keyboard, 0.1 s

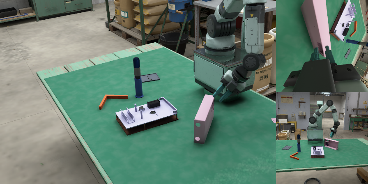R 305 698 1239, -55 80 23, -74 -60 31, 24. Camera 854, -4 46 89, 100 8 0

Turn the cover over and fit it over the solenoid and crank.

> d3 f4 w1 i3 j6
